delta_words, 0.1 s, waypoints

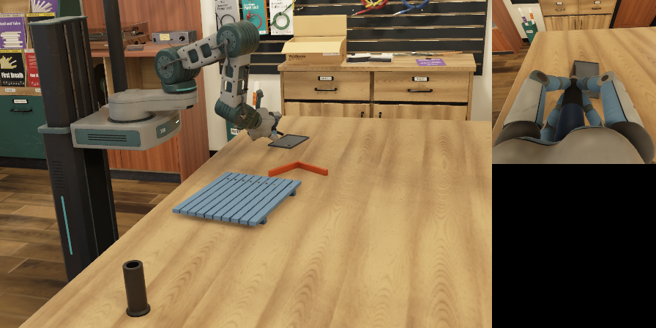R 55 560 2016, 34 42 84, 54 65 -54, 24, tips 0 -22 155, 19 0 155, 0 21 155, -21 0 155. Base. Camera 1400, -2 32 95, 100 5 0

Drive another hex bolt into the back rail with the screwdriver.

R left 2 down 4 near 2 tipaway 0 close 14t499519489i472501481m495468480r534501477 B500500500
